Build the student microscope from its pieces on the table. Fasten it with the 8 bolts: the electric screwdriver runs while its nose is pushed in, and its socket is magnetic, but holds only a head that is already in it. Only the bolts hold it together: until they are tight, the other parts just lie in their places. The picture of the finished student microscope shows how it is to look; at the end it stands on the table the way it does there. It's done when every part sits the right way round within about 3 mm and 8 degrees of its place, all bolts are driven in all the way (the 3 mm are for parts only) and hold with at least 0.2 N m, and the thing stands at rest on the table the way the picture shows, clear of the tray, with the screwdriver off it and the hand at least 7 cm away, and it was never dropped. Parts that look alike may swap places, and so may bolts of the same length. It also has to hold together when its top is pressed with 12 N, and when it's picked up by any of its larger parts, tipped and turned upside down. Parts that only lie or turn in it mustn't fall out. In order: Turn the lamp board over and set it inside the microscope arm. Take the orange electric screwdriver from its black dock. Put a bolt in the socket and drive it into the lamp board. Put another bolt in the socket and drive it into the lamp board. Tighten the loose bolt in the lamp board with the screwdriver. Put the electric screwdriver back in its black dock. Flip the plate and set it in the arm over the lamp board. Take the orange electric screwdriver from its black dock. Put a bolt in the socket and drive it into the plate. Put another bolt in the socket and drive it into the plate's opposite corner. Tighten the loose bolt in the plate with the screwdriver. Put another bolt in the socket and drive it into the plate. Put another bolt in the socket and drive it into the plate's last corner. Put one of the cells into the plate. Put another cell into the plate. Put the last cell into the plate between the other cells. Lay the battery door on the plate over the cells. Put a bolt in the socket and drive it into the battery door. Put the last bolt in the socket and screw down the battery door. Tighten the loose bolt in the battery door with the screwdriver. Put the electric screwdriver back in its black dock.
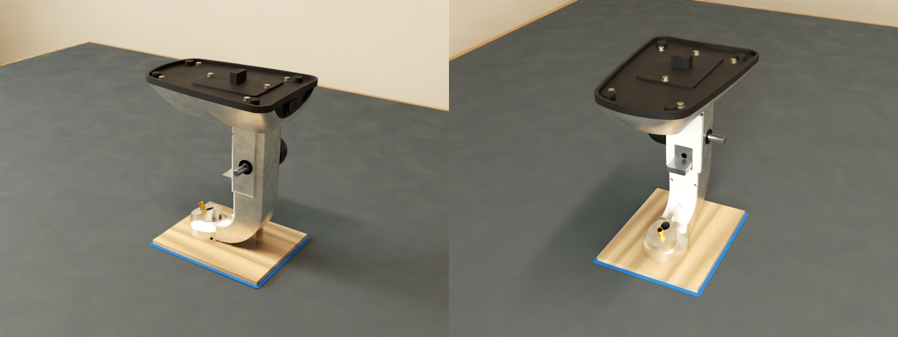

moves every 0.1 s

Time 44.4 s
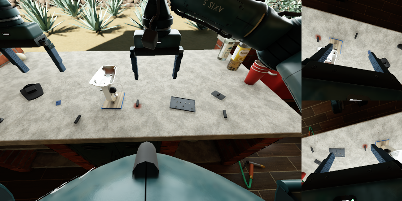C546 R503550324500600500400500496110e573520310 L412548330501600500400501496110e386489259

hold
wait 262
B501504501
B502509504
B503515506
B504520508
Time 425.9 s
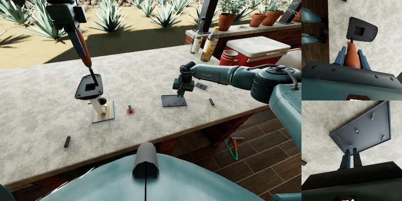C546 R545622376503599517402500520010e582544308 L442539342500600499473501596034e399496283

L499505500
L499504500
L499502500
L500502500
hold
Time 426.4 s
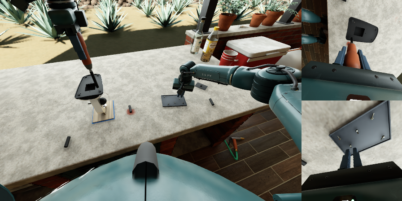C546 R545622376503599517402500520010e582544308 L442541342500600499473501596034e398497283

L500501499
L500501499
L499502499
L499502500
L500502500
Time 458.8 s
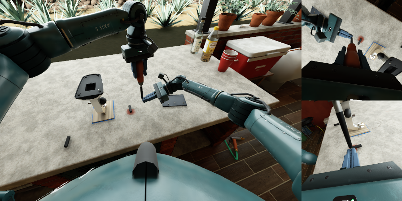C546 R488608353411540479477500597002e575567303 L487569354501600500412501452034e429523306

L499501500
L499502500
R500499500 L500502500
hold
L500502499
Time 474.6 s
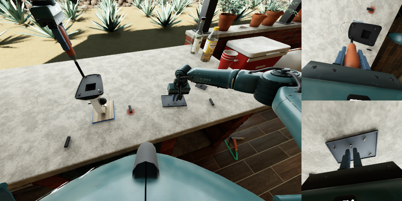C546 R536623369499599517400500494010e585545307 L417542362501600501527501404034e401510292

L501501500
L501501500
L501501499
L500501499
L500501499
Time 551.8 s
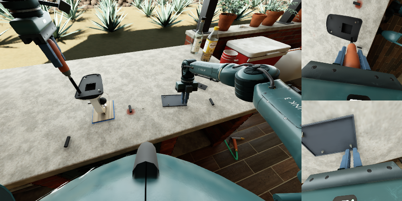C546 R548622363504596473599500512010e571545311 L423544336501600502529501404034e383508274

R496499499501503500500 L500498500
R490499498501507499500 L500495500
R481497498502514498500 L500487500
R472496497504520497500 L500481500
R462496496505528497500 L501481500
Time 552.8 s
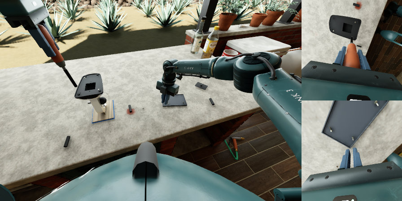C546 R516618359493599487575496434010e566537312 L423535336501600502529501404034e386504274

R446497493502540501500
R448496494502539502500
R453499494501535502500
R460504495500530502500
R470507497500522502500
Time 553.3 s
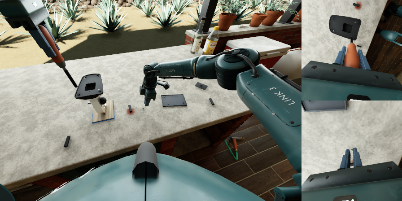C546 R491618355485599496520499402010e553535313 L423536336501600502529501404034e386504274

R480509498500515502500
R490509499500508501500
R497508500500503501500
hold
hold
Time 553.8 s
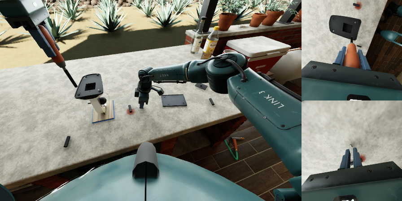C546 R485622355483599499505499400010e549538312 L423536336501600502528501404034e386504274

hold
hold
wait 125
R500502499500497500500
R499504498500493500500
R499506498500491500500
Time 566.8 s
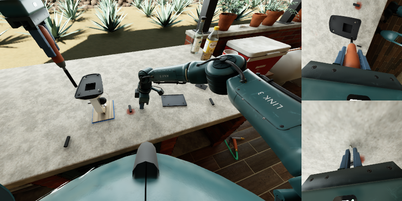C546 R485623354483599497512499401010e549539312 L423536336501600502529501404034e385504274

R499506499501490500500
R499505499501492500500
R499504499500495500500
R500504499
R500503500
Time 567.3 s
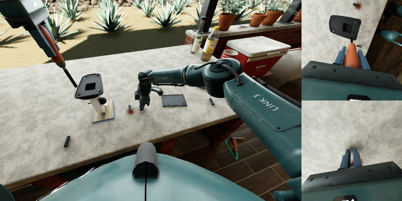C546 R485626354484599496522500402010e547541312 L423536336501600502529501404034e385504274

R500503500
R500502500
R500503500
R500500500
hold
hold
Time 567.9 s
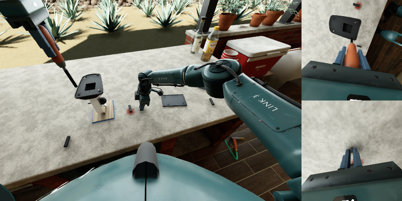C546 R485626354484599496521500402010e547542312 L423536336501600502529501404034e385504274

hold
hold
hold
R500500500500500500490
hold
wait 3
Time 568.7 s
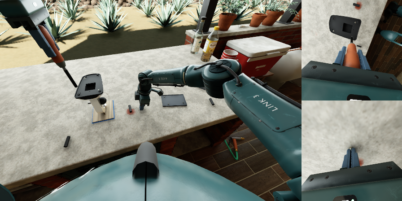C546 R485626354484599496521500402002e547542312 L423536336501600502529501404034e385504274

hold
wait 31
R500499500
R500497500
R500493500500498501500
R501489499501496502500
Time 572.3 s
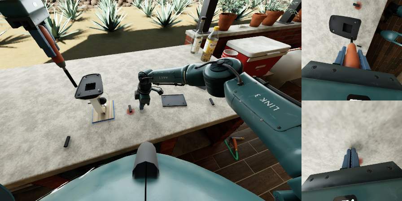C546 R485624354483598496523500403002e548541312 L423536336501600502529501404034e385504274

R501487499502490504500 L504499501500502500500
R501486499502483506500 L510500502500504500500
R500488500504474509500 L519500505500509500500
R501490501506467512500 L527499507500513500500
R502493500509463514500 L537499509500517500500
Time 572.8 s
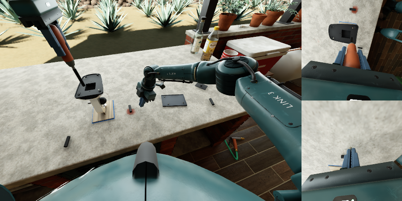C546 R485618354470595493560513421002e556540313 L432536338501600501514501401034e389504278

R502495500511462515500 L544500511500520500500
R501495500513461516500 L549502512500523500500
R501495500515461517500 L551503513500524500500
R501495500517462518500 L552502513500524500500e538495523
R501495499519463518500 L553502513500524500500
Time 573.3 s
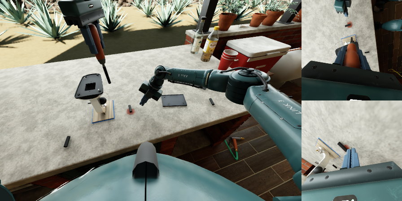C546 R486615354449585488585549483002e567548311 L458537345501600500473501404034e405501290

R502495499521464518500 L553502512501525500500
R502494499522466518500 L552502513501524500500
R502494499524467519500 L549505513500524500500
R502494499525468519500 L544511511500524500500
R502494500527469519500 L534519509500524500500
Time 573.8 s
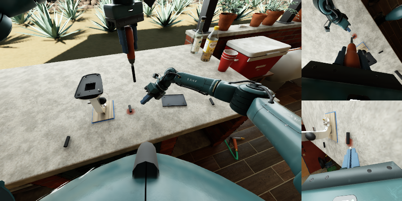C546 R486612353432572485560566546002e574557307 L481540351501600500438501422034e428503300

R501494500528470520500 L523526507500524499500
R502494500530472520500 L513533504500521499500
R503495500531474520500 L507537502500518500500
R503494500531476520500 L502534501500514500500
R502494499530479520500 L501526500500510500500e494510502
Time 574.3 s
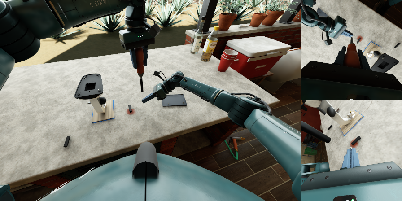C546 R488609353416551480499535594002e575567303 L488558353502600499413501450034e431512304

R501494499528483517500 L499517499
R501496499523487514500 L499509500
R501497500517490510500 L500504500500500500500
R501498501511494507500
R500499500
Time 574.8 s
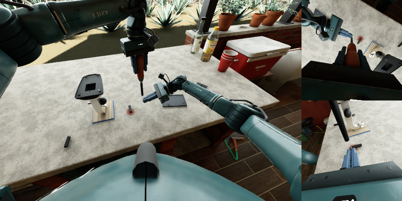C546 R489608353411540479477501597002e574572301 L488563353501600499412501452034e430514305

R500500499502499501500
L500499500
hold
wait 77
L500500500
L500502499
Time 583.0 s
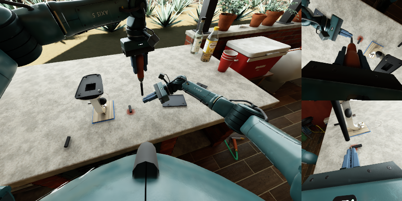C546 R489608352411540479477500597002e574572300 L488563353501600499412501452034e430514305

L500504499
L500505500
L500505500
L500505500
L499505500
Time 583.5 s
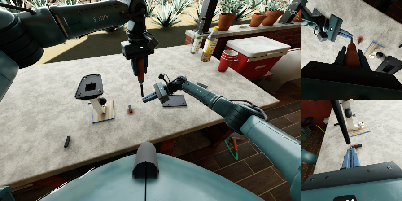C546 R489608352411540479477500597002e574572300 L488566353501600499412501452034e430516305

L500505500
L500505500
L500504500
L500502500
L500501500
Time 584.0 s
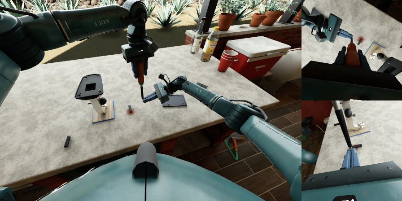C546 R489608352411540479477500597002e574572300 L488568353501600499412501452034e430517305

L501501500
L500501500
L500501499
L500501499
L500501500
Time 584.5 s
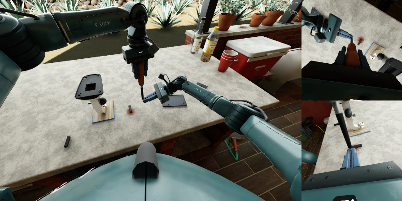C546 R489608352411540479477500597002e574572300 L488569353501600499412501452034e430517305

L499501500
L500501500
L500501500
R500499500 L500501500
R500499500 L500499500
R500499500
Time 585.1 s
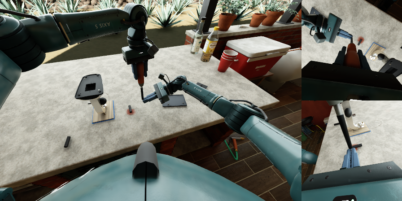C546 R489608352411540479477500597002e574572300 L488570353501600499412501452034e430518305

hold
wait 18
L500499500500498500500
L498500499500493499500
L499500499500489500500
L499500499500487500500
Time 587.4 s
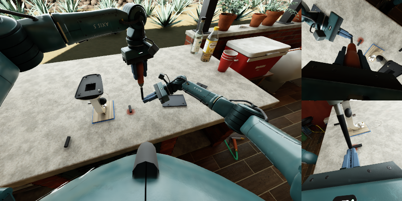C546 R489608352411540479477500597002e574572300 L488570353502600499417502445034e429518305

L501500499500487501500
L500500500500487500500
L499500500500487500500
L499500501500486500500
L499500501500486500500
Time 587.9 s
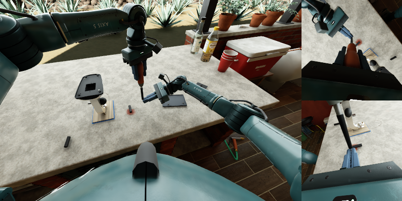C546 R489608352411540479477500597002e574572300 L487570353502600500432501427034e429517305

L498500500500487500500
L498500498501487500500
L500500498501487501500
L501500500500487501500
L501500500500487501500
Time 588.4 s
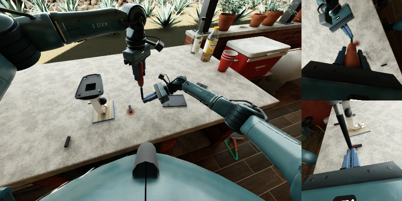C546 R489608352411540479477500597002e574572300 L487570353502600500451501413034e428517305

L500500501500486500500
L499500501500486500500
L499500501500487500500
L500500499501487501500
L500499499501487501500
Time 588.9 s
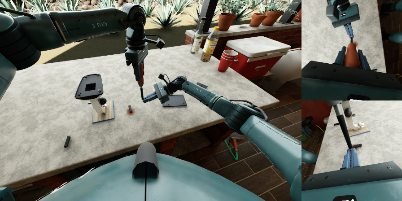C546 R489608353411540479477500597002e574572300 L487570353502600500474501403034e428516305

L500499501500487501500
L499499501500487500500
L499500500501487500500
L499500500501487500500
L500500501500486501500
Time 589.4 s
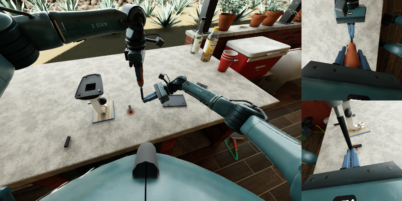C546 R489608353411540479477500597001e574572300 L487571353503600501498501400034e428516305

L500500500501486501500
L500500500501487501500
L500500500501489501500
hold
L500500500501498501500
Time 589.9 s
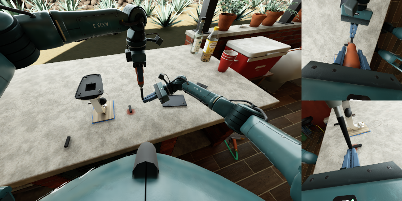C546 R489608352411540479477500597002e574572300 L487571353502600501517500402034e428516305

hold
hold
Le498521504
hold
hold
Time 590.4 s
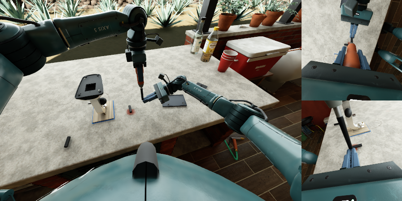C546 R489608352411540479477500597002e574572300 L487571353501600501518500402034e428521306

hold
hold
hold
hold
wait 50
R500500500500500500515
